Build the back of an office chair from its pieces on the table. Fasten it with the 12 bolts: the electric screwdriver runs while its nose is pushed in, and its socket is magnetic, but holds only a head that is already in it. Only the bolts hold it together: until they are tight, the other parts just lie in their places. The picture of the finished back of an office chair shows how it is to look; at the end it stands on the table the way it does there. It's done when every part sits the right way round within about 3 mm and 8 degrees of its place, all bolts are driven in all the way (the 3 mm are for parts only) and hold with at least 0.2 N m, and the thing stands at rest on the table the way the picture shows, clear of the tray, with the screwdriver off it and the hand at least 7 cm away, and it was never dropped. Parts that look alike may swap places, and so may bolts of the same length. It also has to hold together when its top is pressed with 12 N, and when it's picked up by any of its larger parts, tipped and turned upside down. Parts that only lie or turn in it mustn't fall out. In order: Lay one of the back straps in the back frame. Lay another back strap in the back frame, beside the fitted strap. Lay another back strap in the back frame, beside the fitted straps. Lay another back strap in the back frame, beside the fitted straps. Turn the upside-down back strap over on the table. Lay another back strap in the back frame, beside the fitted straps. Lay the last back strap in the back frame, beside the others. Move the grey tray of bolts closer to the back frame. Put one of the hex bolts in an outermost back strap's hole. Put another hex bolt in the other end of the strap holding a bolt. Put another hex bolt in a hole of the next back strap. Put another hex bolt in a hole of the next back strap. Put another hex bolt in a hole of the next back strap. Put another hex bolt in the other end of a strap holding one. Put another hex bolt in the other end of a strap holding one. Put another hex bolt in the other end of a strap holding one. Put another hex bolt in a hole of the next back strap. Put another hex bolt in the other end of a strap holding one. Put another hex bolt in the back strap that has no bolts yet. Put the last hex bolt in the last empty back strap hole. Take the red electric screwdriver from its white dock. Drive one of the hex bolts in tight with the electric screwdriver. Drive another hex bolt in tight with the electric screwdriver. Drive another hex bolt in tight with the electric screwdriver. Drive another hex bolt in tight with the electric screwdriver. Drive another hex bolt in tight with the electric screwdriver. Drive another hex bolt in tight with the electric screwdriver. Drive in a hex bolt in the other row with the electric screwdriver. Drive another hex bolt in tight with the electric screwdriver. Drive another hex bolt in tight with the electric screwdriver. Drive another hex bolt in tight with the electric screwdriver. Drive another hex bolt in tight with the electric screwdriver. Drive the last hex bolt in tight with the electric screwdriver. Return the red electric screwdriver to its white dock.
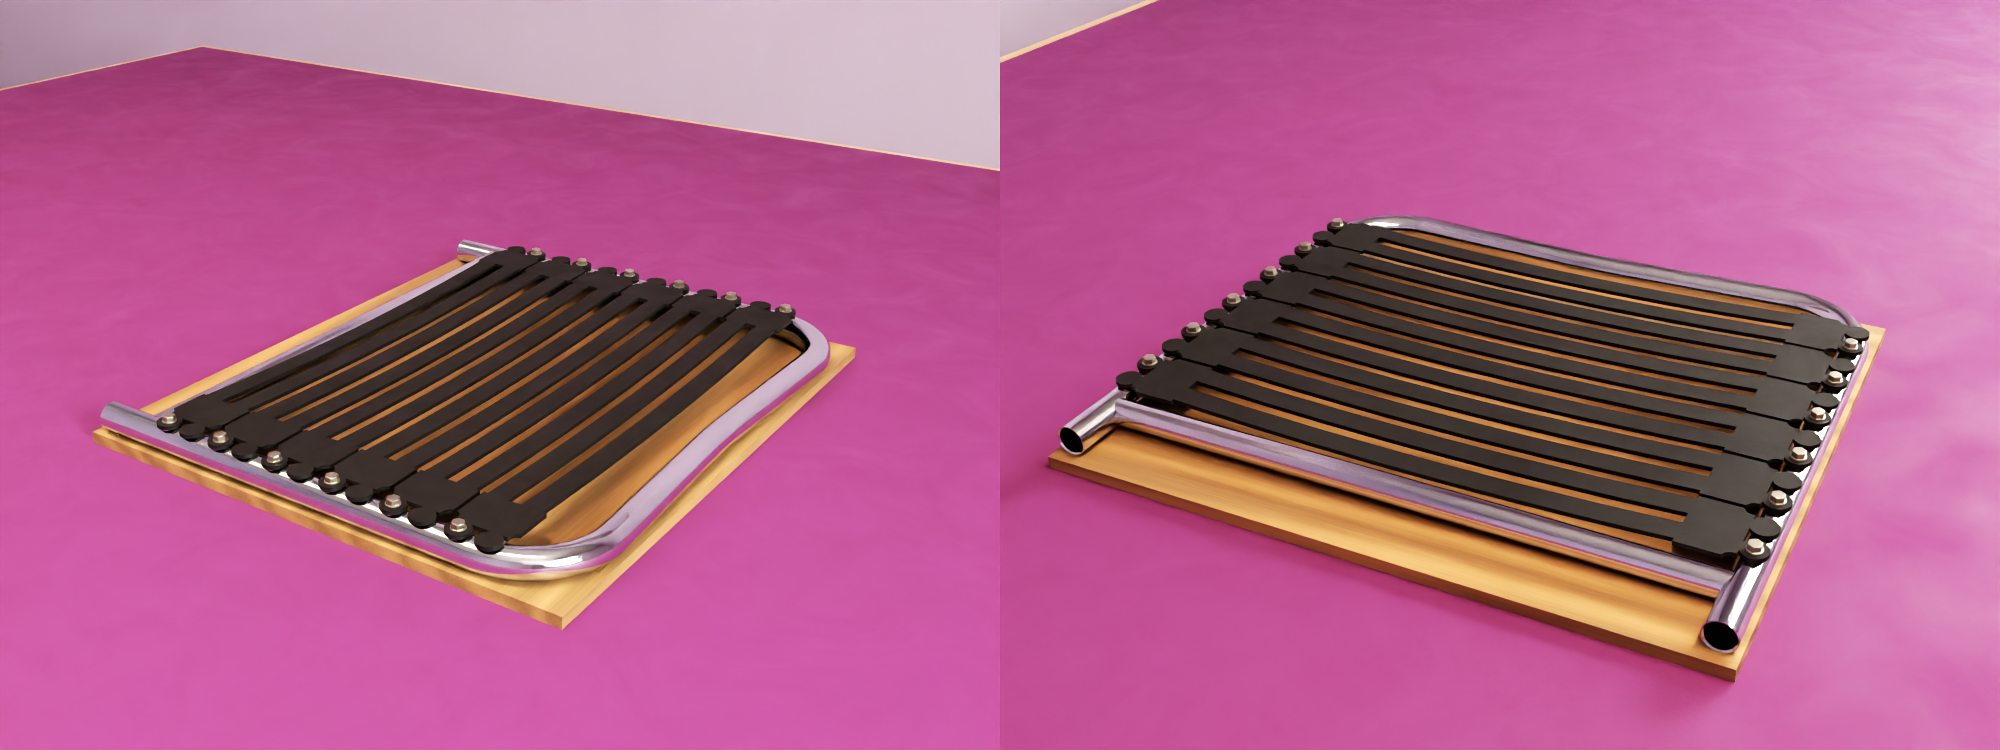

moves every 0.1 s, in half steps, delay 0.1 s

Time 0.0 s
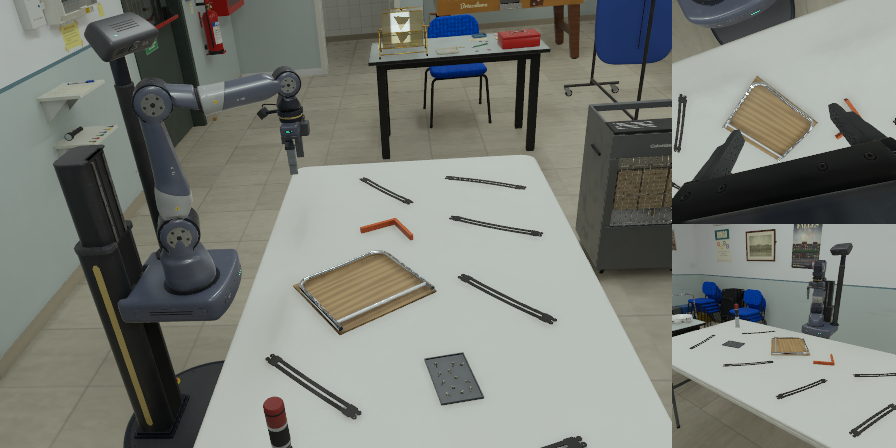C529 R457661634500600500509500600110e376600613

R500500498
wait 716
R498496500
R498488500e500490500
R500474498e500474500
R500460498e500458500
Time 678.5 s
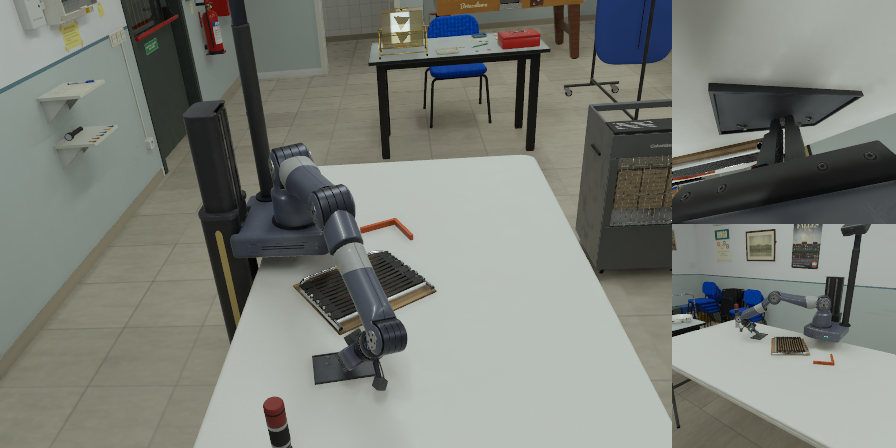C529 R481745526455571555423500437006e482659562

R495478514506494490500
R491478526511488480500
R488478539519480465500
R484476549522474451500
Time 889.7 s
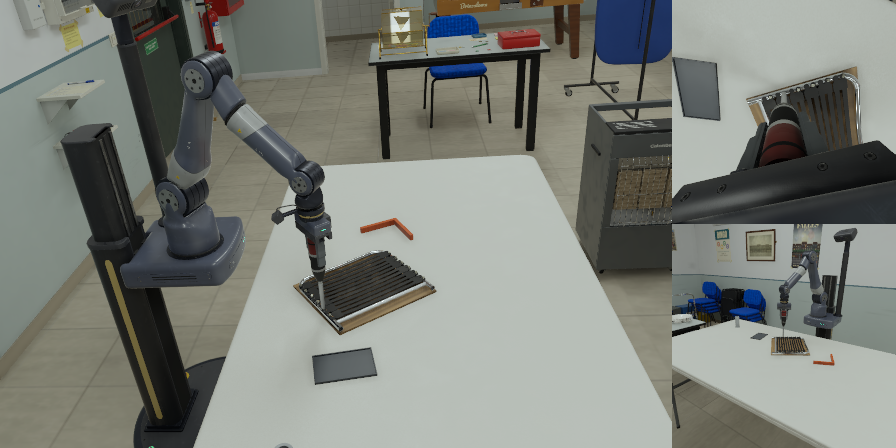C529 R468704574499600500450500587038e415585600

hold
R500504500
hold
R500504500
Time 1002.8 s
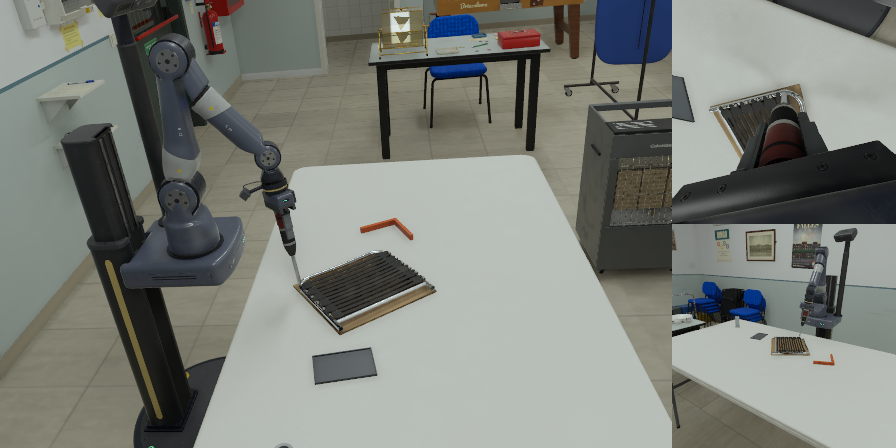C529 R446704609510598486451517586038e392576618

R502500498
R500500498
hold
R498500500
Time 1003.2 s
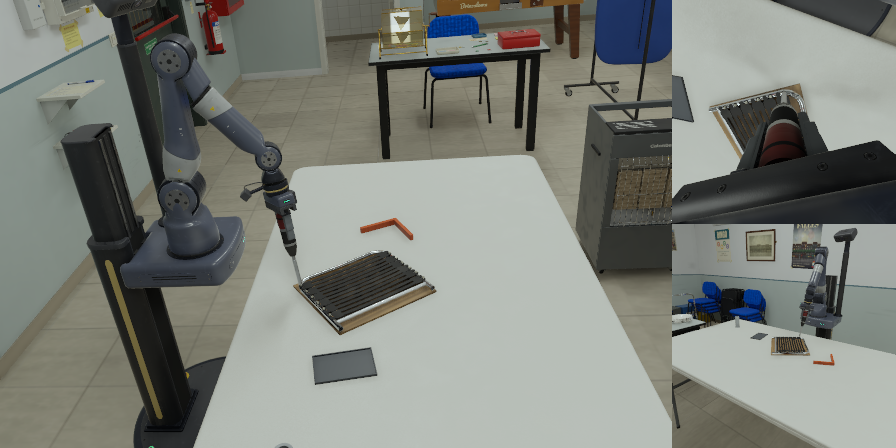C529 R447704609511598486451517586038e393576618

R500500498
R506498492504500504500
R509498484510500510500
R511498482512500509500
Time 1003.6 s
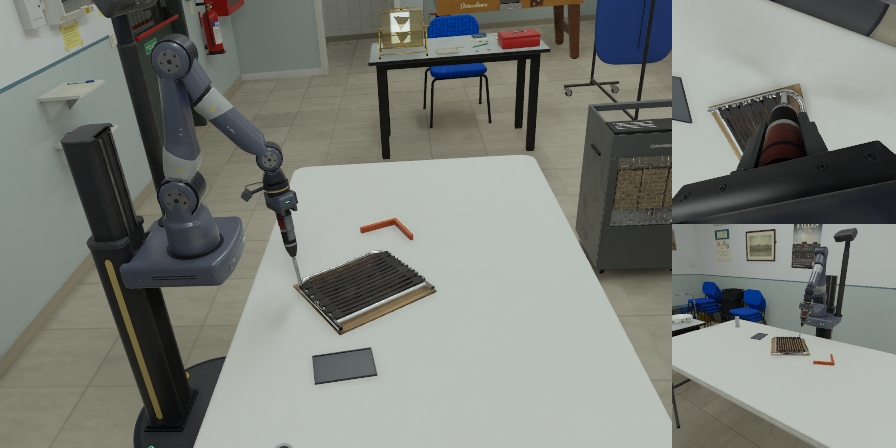C529 R447704608508599489451514586038e394576618

R511498482510500510500
R513498481511500512500
R511498484510500510500
R506500490
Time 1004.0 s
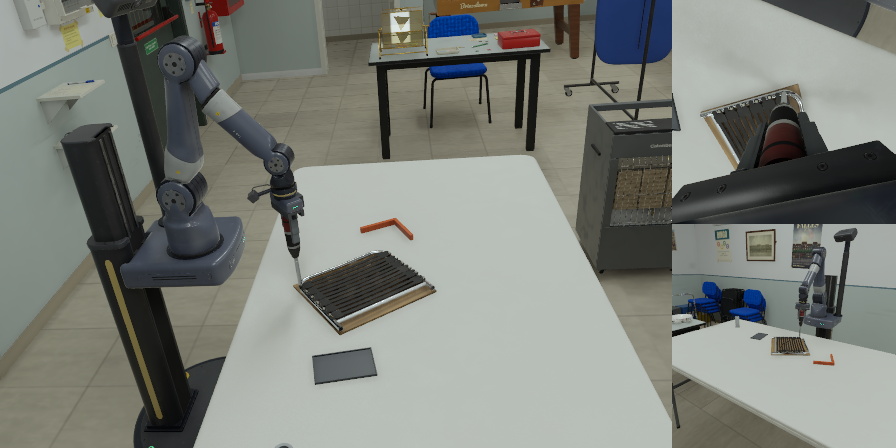C529 R450704605500600499450501587038e399577615

hold
hold
hold
hold
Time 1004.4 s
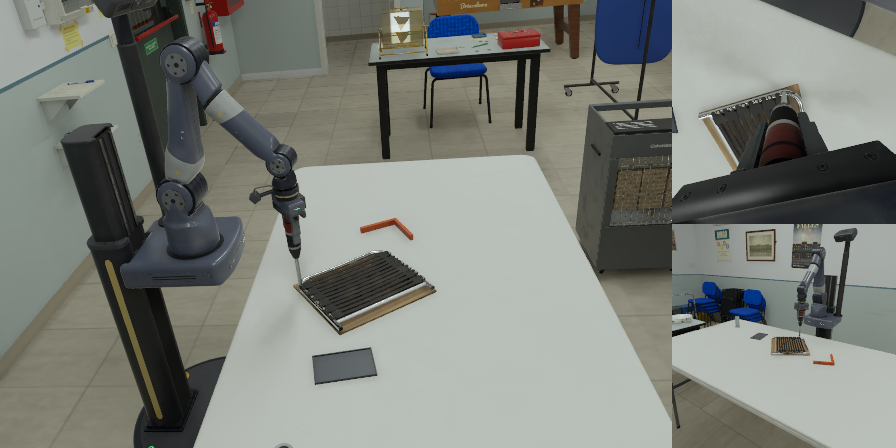C529 R451704604500600500450500587038e400578614

hold
hold
hold
hold
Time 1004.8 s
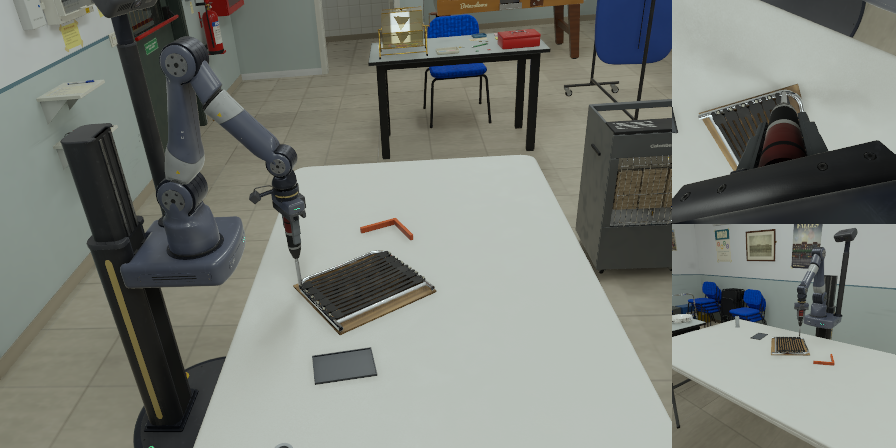C529 R451704604500600500450500587038e400578614

R498502498
R498504498
R500506498
hold
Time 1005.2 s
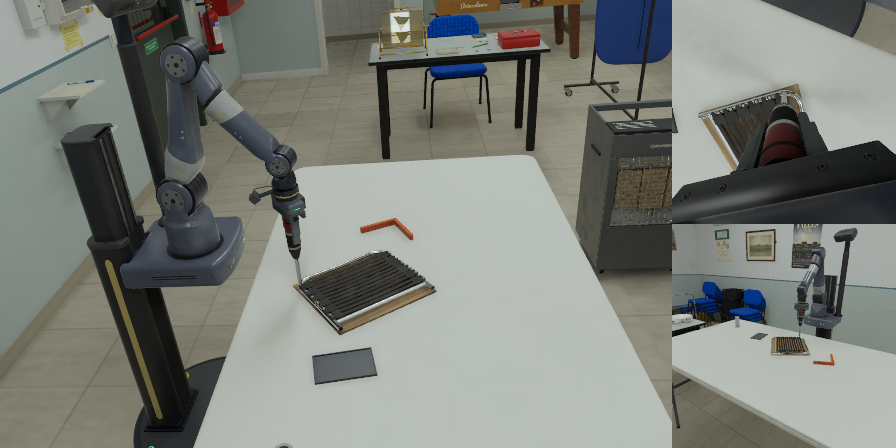C529 R450704604500600500450500587038e400578614

hold
R502502498
R500504500
hold
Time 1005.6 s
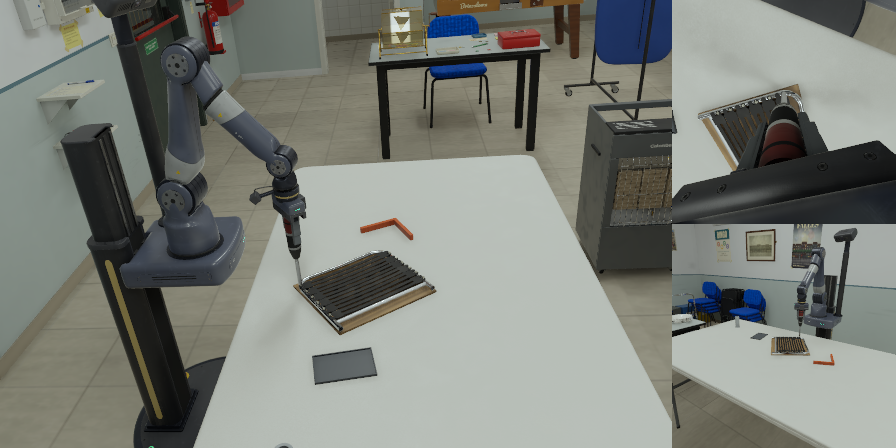C529 R451704604499600500450499587038e401578614

R498502498500500500500
R498502496
R500504496
R500506498
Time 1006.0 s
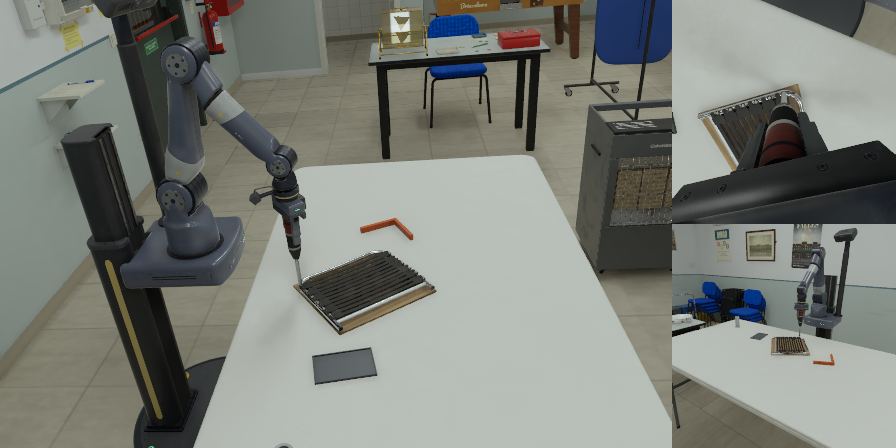C529 R451704604500600501450499587038e401578614

R500508500
hold
hold
hold
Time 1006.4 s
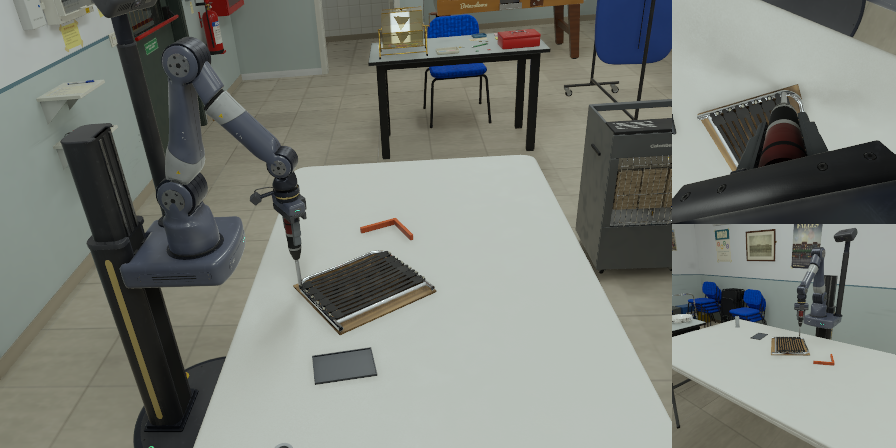C529 R451705604499600500450499587038e402578614

hold
hold
R500506498
hold
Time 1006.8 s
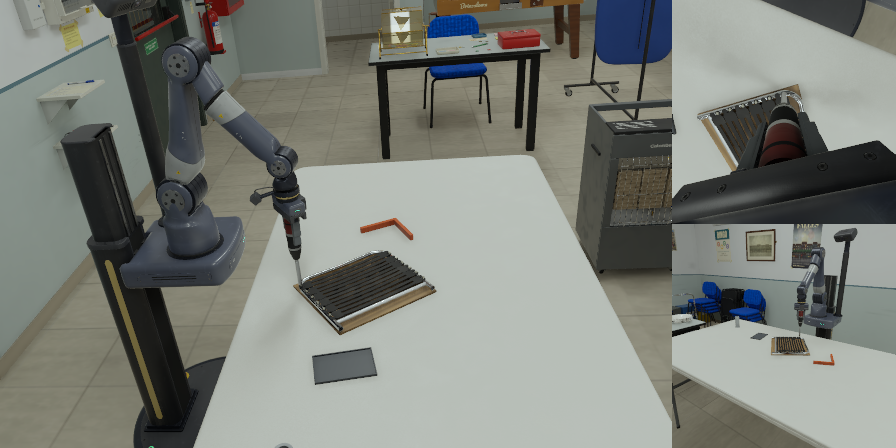C529 R451705604499600500450499587038e402578614

hold
hold
hold
hold
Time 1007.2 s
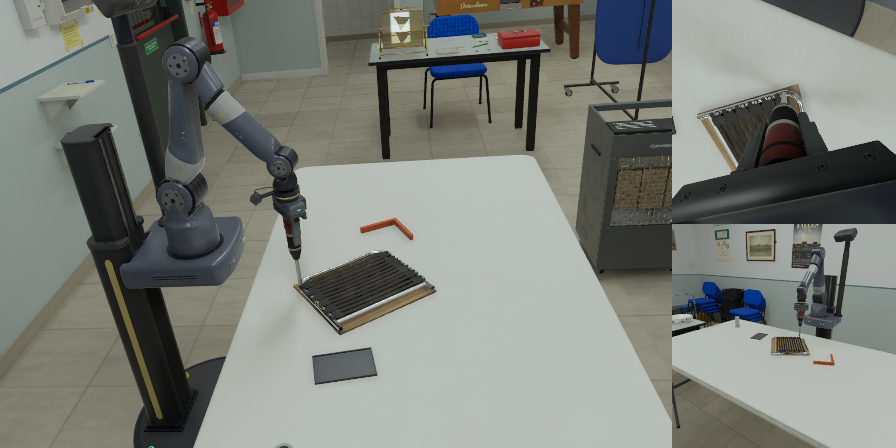C529 R451705604499600501450499587038e402578614

R500508498
hold
hold
R498510498
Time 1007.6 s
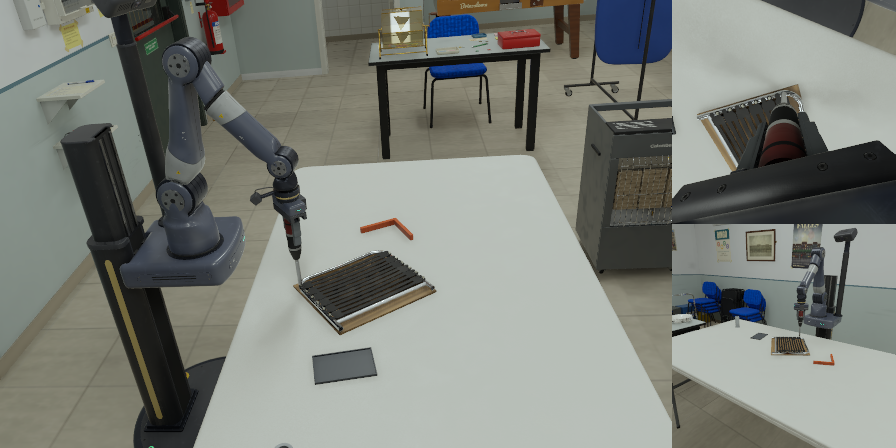C529 R451705604499600501450499587038e402578614

hold
R500498500
hold
hold
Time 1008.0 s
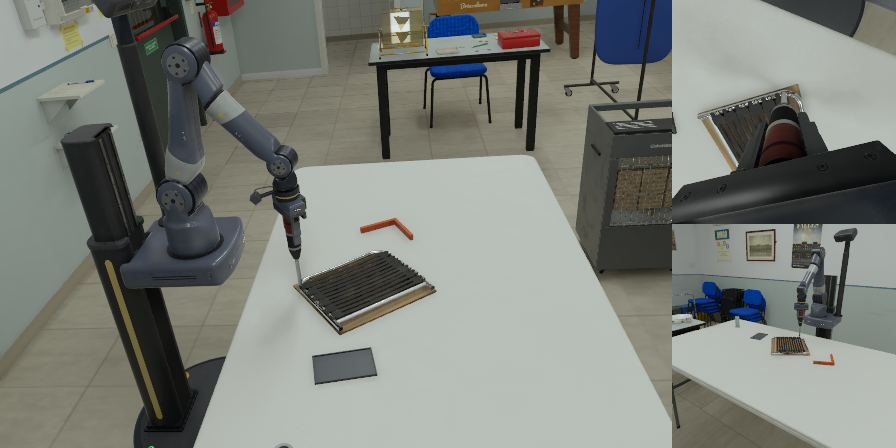C529 R451704604499600500450499587038e401578614

hold
hold
hold
hold
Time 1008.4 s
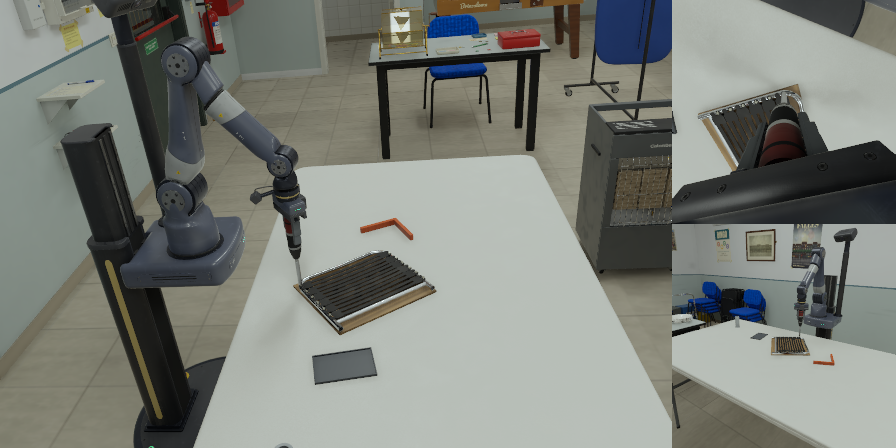C529 R451704604499600500450499587038e401578614

hold
hold
hold
hold
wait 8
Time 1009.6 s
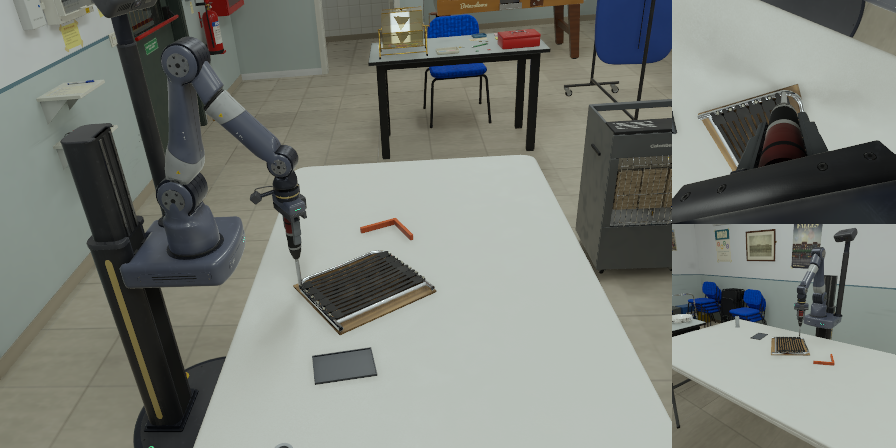C529 R451704604499600500450499587038e401578614

hold
R498502498
R498498498
R498492498
R500488498
R500484498
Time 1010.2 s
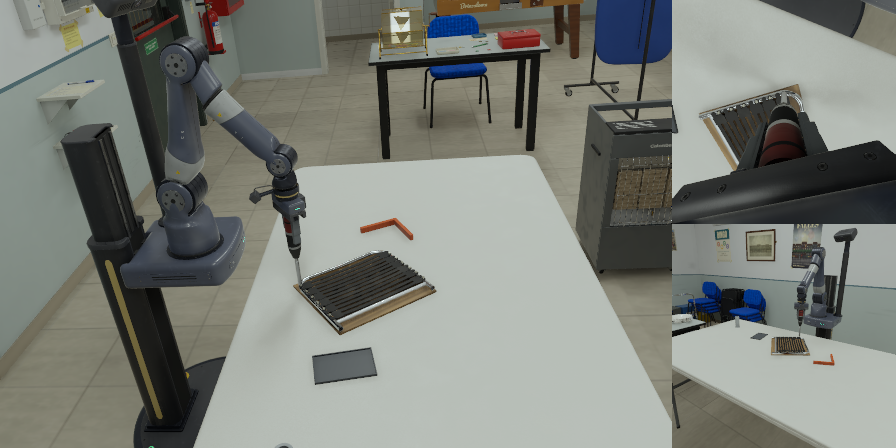C529 R451703604499600500450499587038e400578614

R504484502
R508486506
R510490508
R510494508
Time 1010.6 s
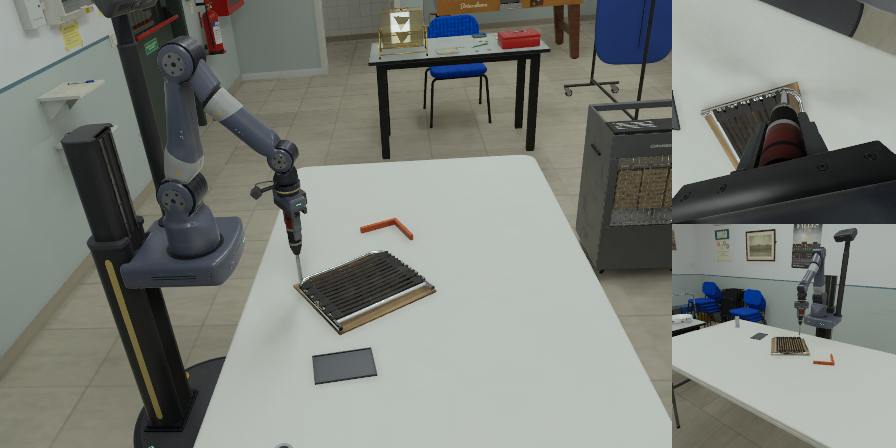C529 R452701605499600500450500587038e399577614

R508496504
R504496502
hold
hold
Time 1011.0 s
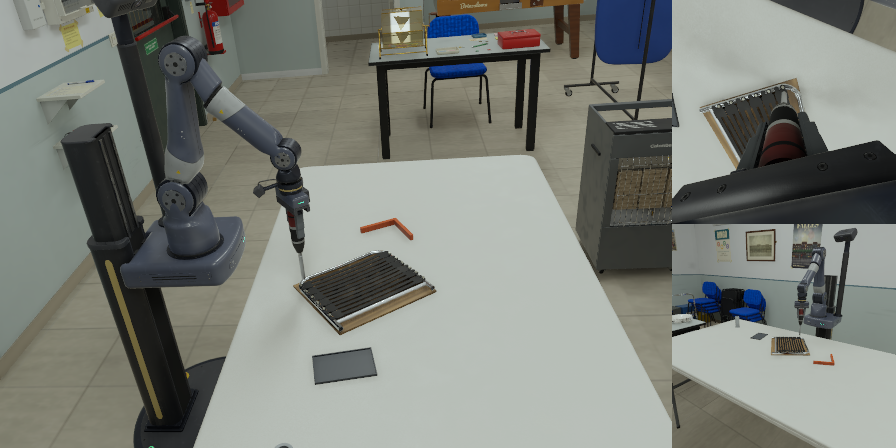C529 R454700606499600500450500587038e399578615

hold
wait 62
R494498500498500498500
R478500503496500490500
R462502506491500482500
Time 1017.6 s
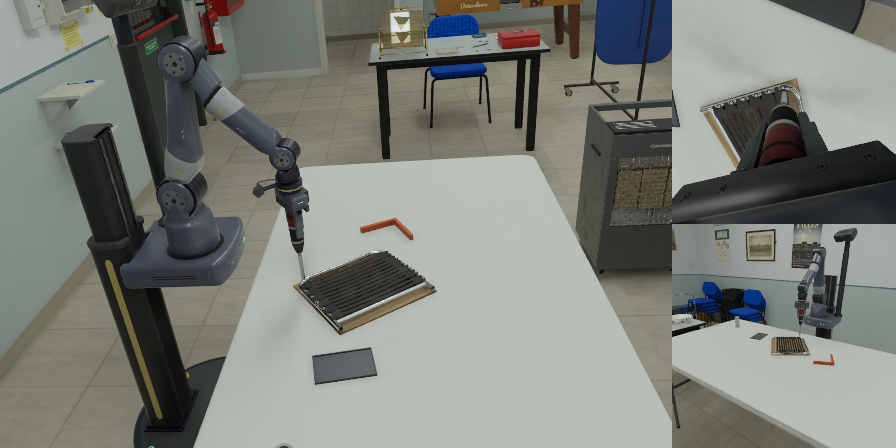C529 R453701606501600499450501587038e399577615

R458504506489500478500
R464504508491500482500
R478504503496500490500
R492504500
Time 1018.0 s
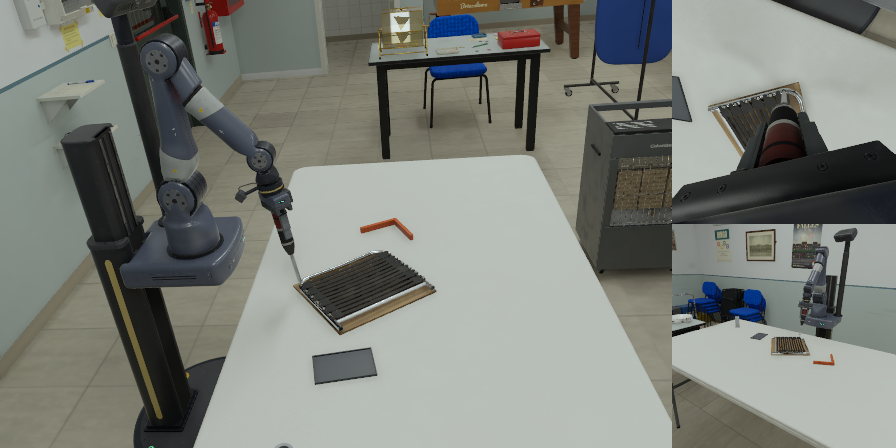C529 R445702607515599492451514586038e388575617

R500504498
R502504498
R500502498
hold
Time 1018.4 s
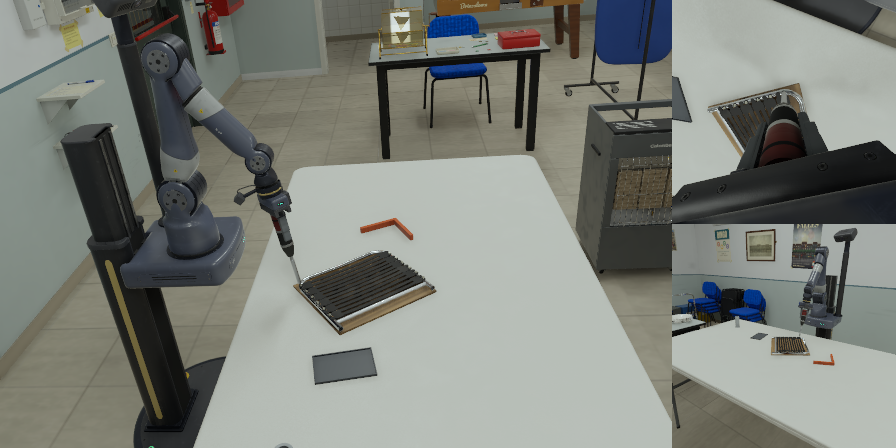C529 R445703607515599492451514586038e388575617

hold
R500498500
hold
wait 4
R500500500
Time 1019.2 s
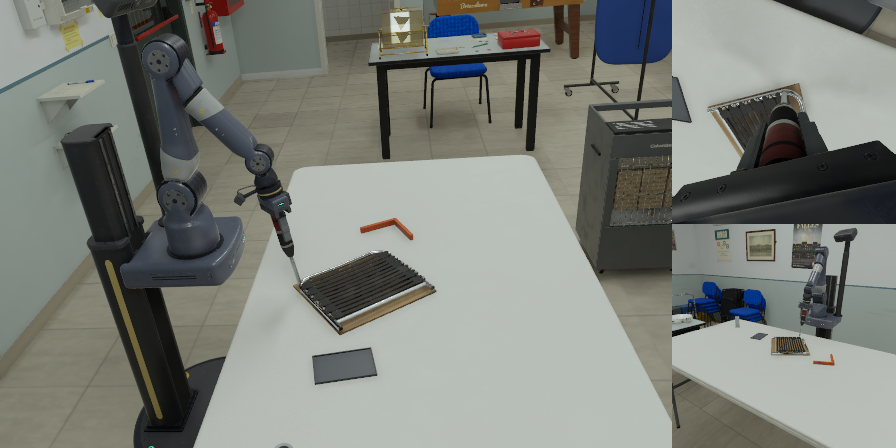C529 R444704607515599492451514586038e389576617

hold
R500500500
hold
R500500500
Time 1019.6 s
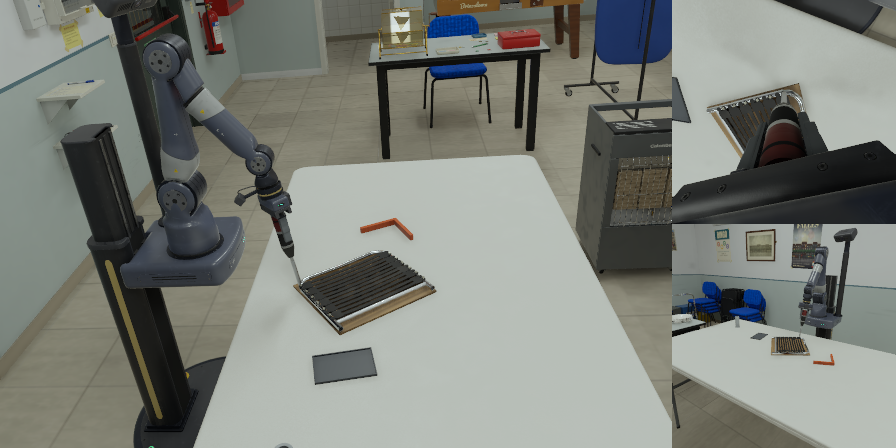C529 R445704607515599492451514586038e390576617

hold
R502500500
R504500498502500502500
R510500494504500506500
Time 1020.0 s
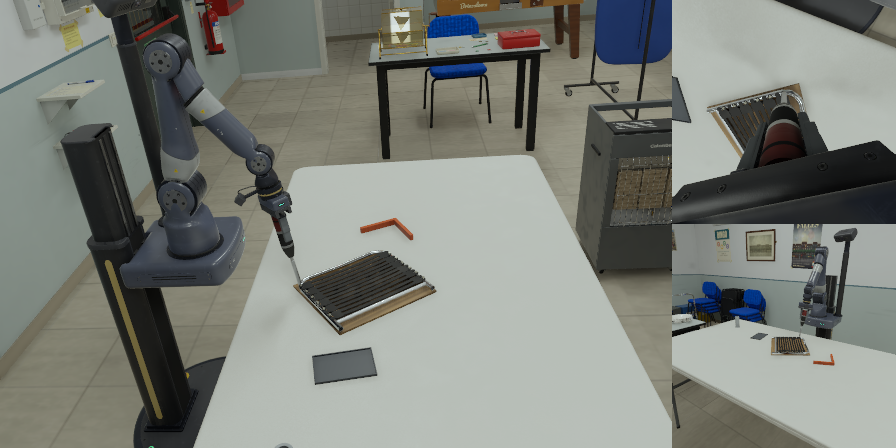C529 R445704607515599492451514586038e390576617

R514500491506500510500
R516500491507500514500
R518500489507500514500
R518502489507500514500
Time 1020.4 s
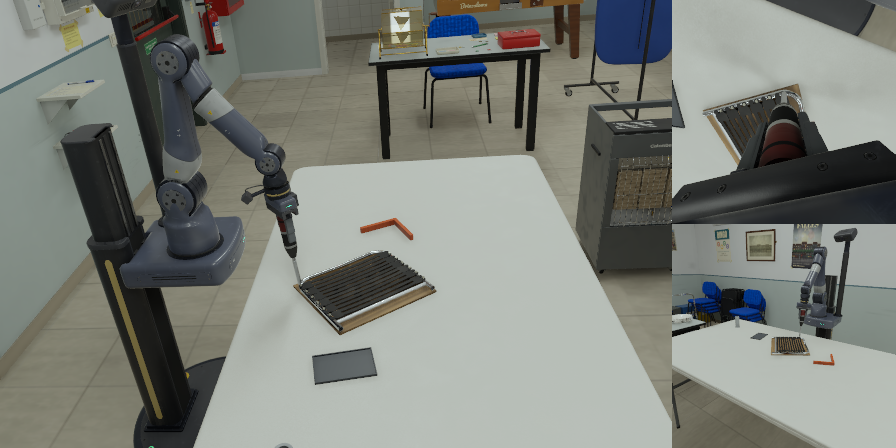C529 R448704606506600496450506587038e395576616

R516504489507500512500
R508504492
R502502496
hold
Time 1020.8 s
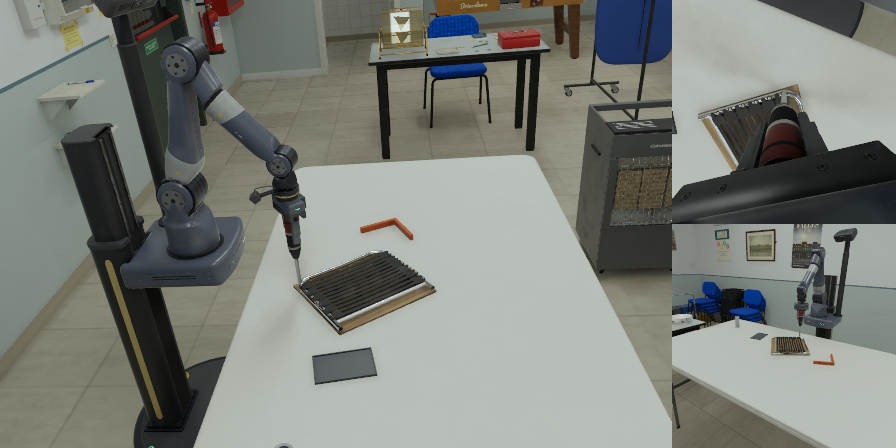C529 R451704604499600501450499587038e401578614

hold
hold
hold
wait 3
R500504498
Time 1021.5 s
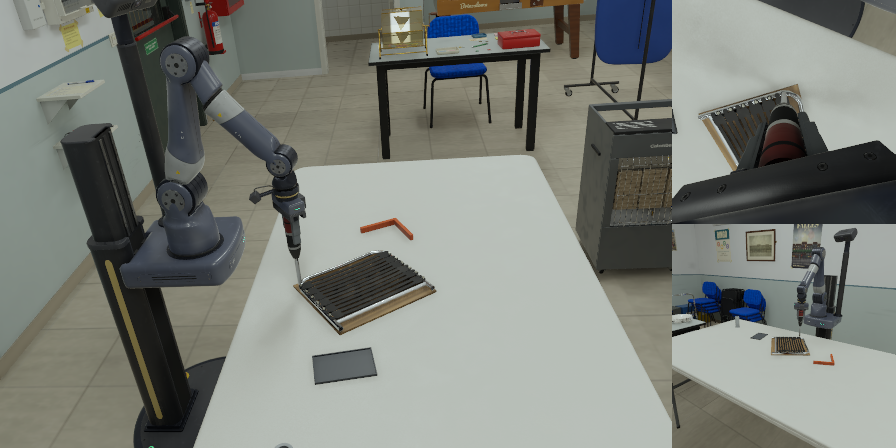C529 R451704604499600500450499587038e401578614

hold
R500504498
R500504500
hold
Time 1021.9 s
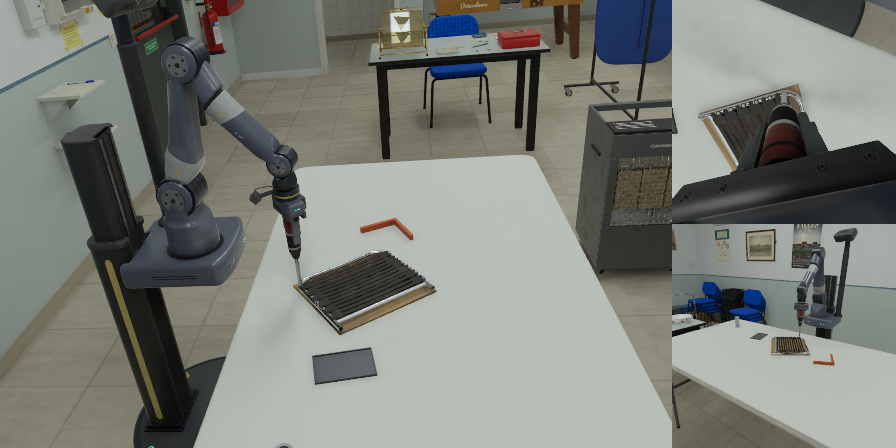C529 R451704604499600500450499587038e401578614

R502504498
R500504500
R498504502
hold
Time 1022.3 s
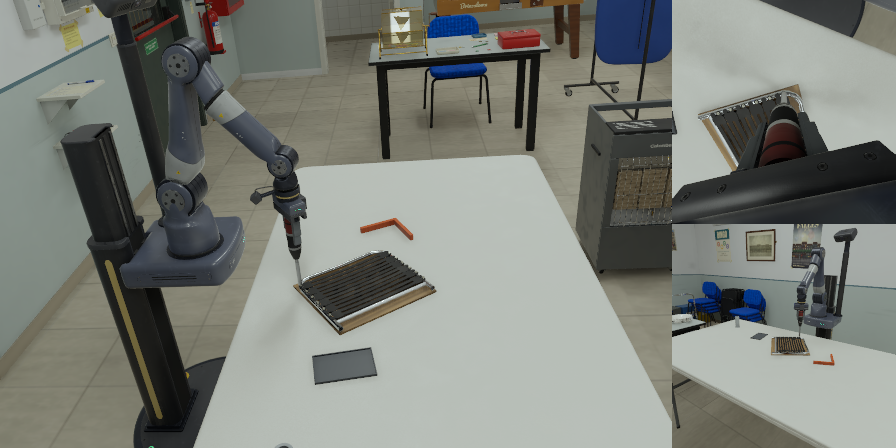C529 R451704604499600500450499587038e402578614

R496502498
R498500496
R500498496
R502498498
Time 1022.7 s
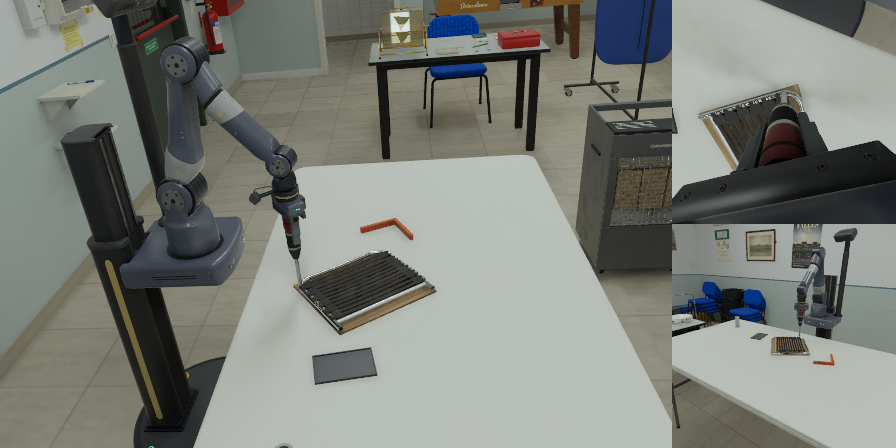C529 R451704604500600500450499587038e401578614

hold
R500502500
R500506500
hold
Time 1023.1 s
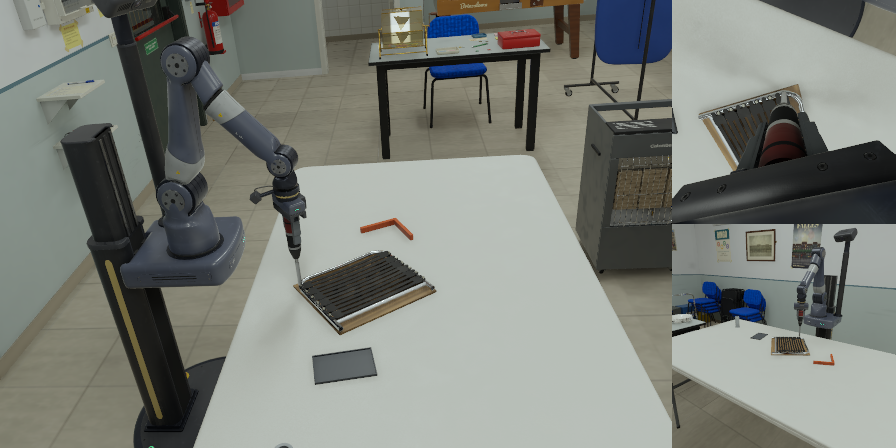C529 R451704604499600500450499587038e401578614

R502506498
R502508498
hold
R502506500
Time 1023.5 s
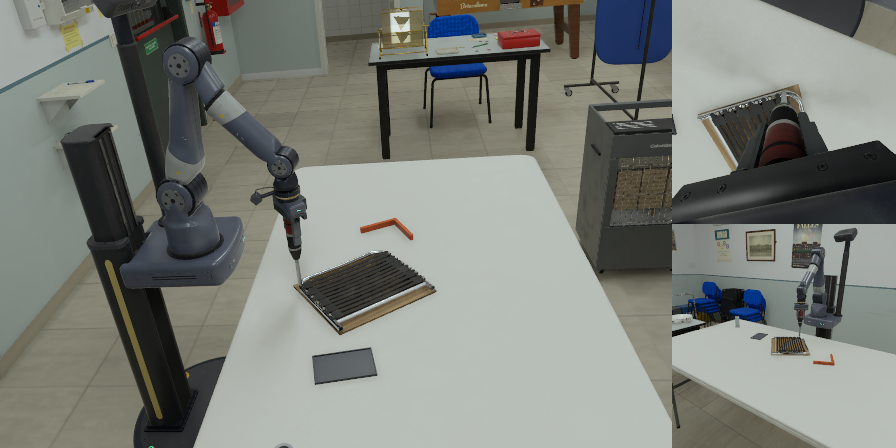C529 R451705604498600500450499587038e402578613

R500508500
hold
R500498500500500500500
hold
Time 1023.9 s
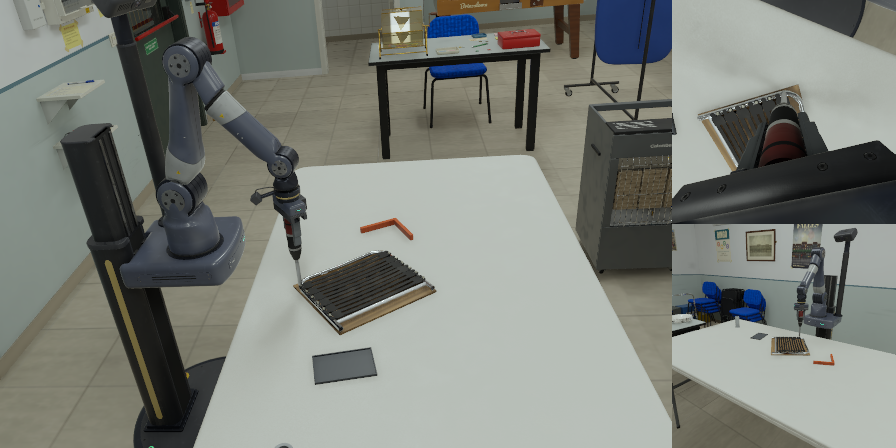C529 R451705604498600500450499587038e402578614

R500502498500500498500
hold
hold
hold
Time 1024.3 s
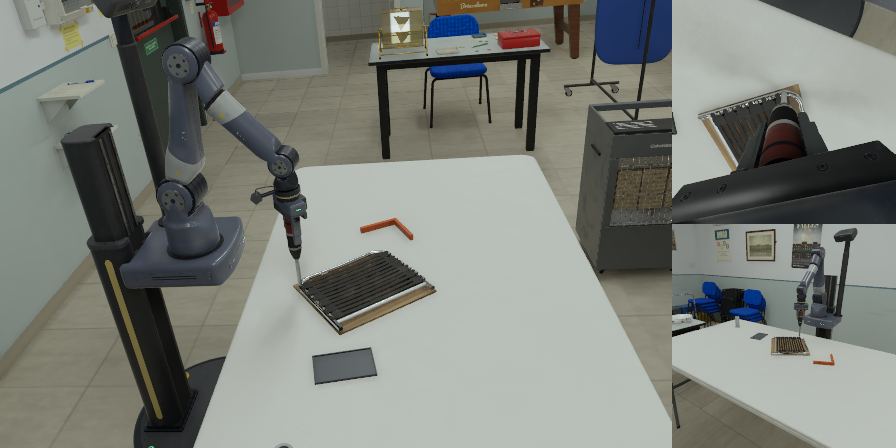C529 R451704604498600500450499587038e402578614

hold
hold
hold
hold
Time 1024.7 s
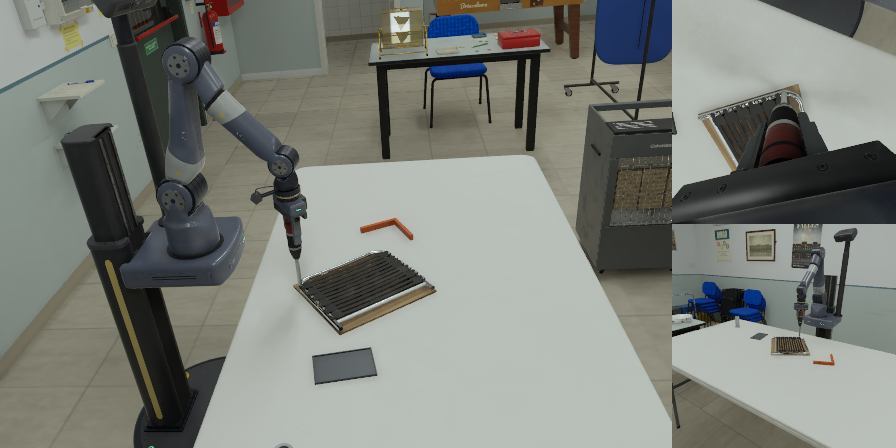C529 R451704604498600500450499587038e402578614

hold
hold
hold
hold
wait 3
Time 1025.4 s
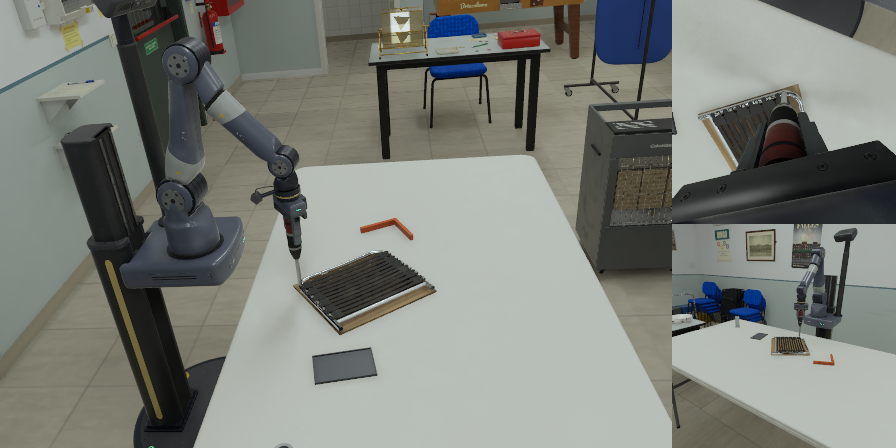C529 R451704604498600500450499587038e402578614

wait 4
R500498498
R500492498
R500486498
R498482500
R502482502
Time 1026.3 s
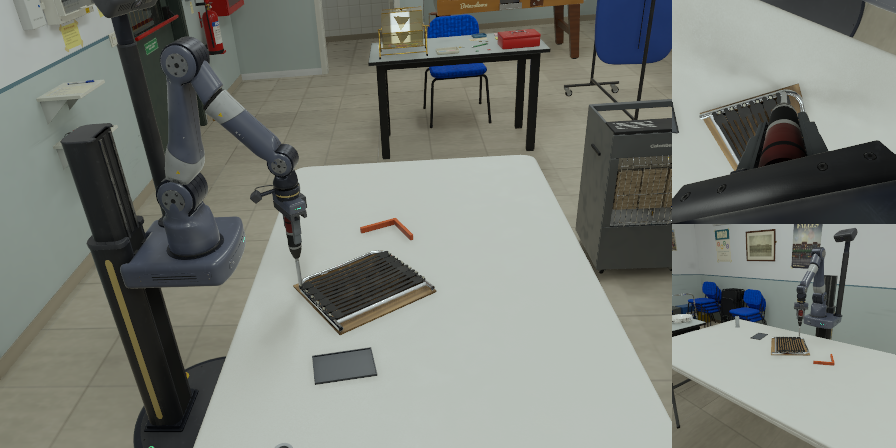C529 R451703604499600500450499587038e400578614

R508486504
R512490505
R510494508
R506498506
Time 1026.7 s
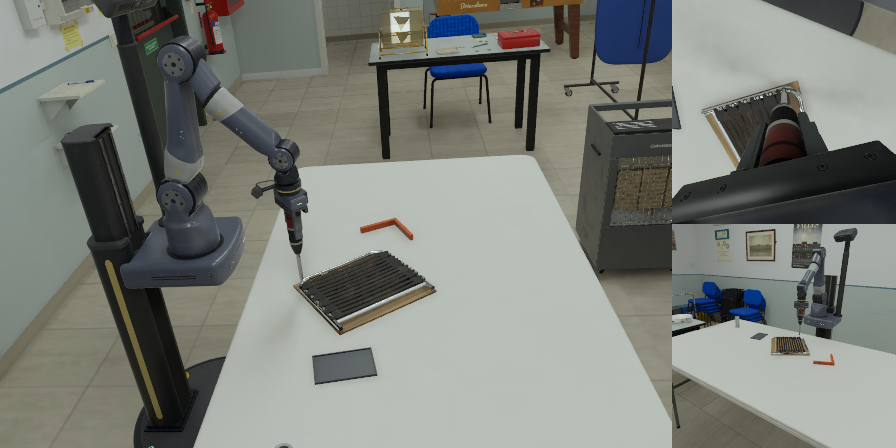C529 R453700604499600500450499587038e399577614

R504498502
R502498500
R500498500
hold
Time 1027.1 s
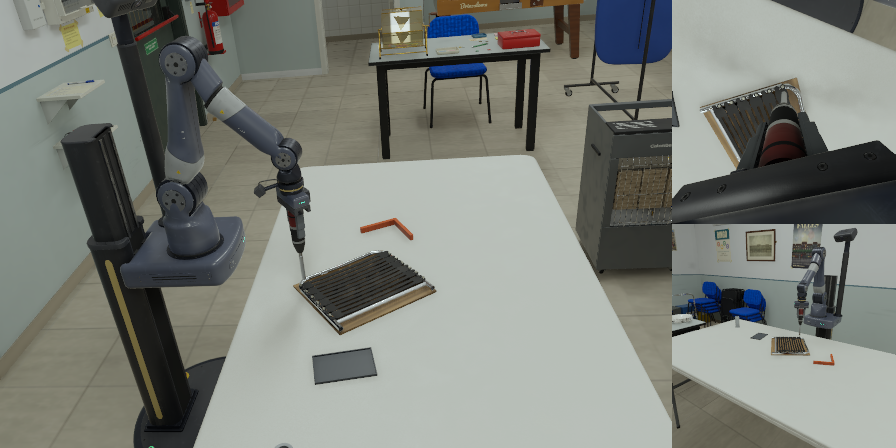C529 R454700605499600500450499587038e400578615

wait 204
R486498499500500492500
R464500496499500480500
R450502492501500474500
R448504492501500474500
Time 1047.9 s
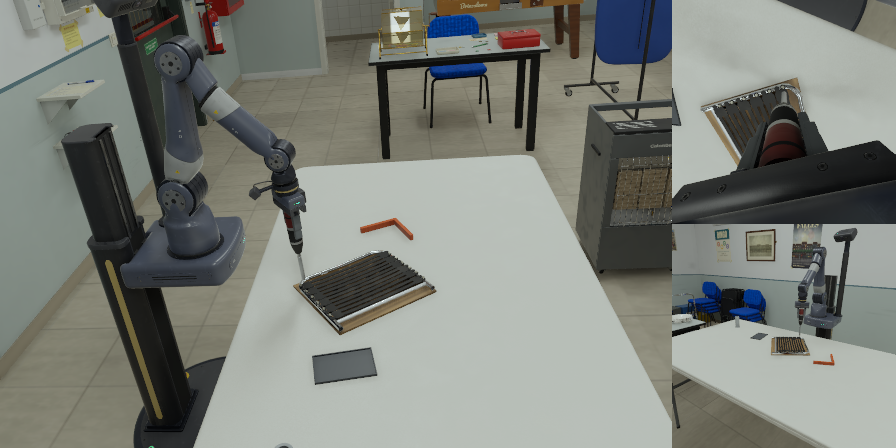C529 R451701605506600500451503587038e394576615

R462506494501500480500
R480504495
R496502496
hold
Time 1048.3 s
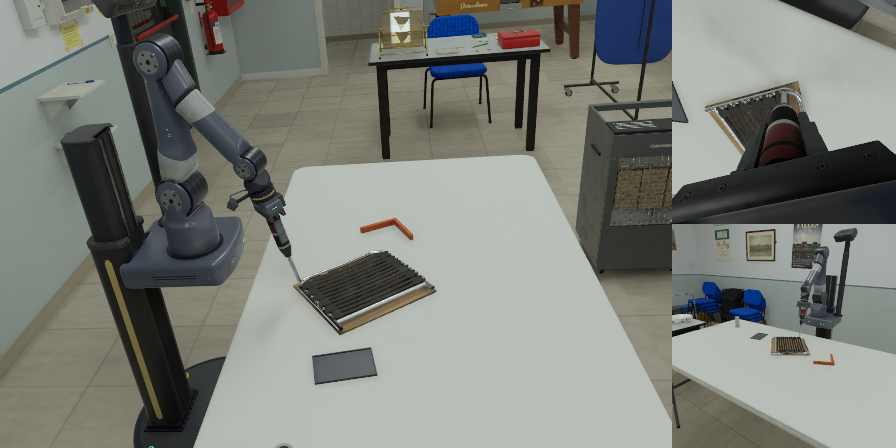C529 R442702604520598501451509587038e385575616

R500500500
R500502498
hold
hold
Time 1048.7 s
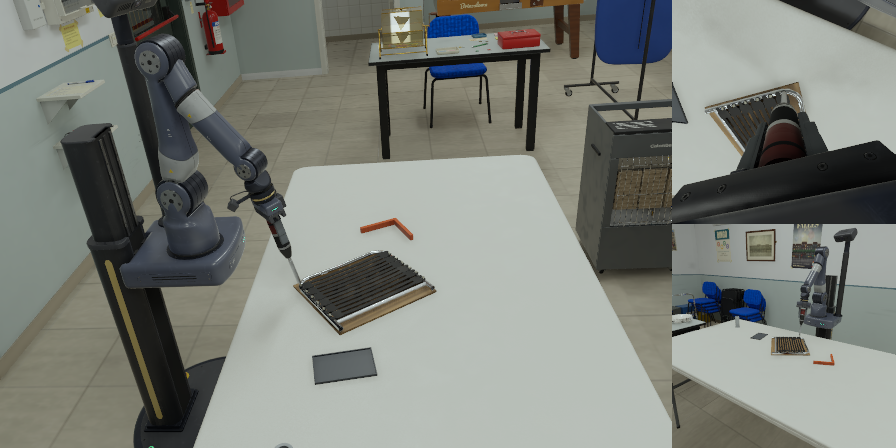C529 R443703604520598501451509587038e386575616

R500498500
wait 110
R500498498
hold
R502500500
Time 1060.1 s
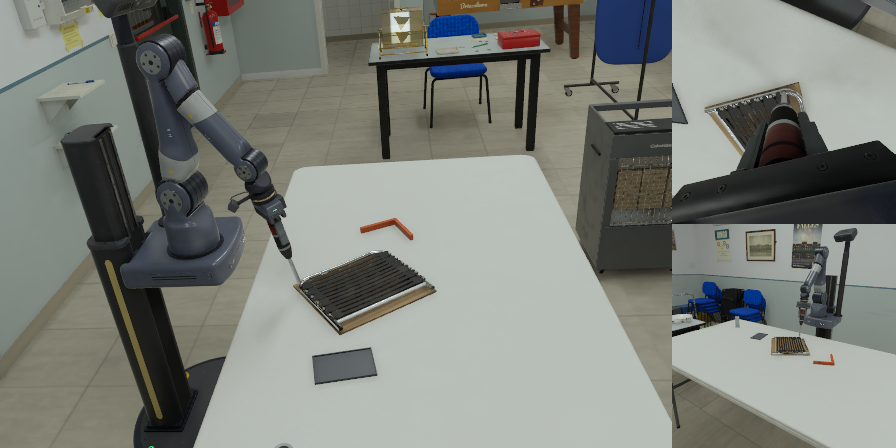C529 R443703603520598501451509587038e386575616

hold
R500500500
hold
R500500500
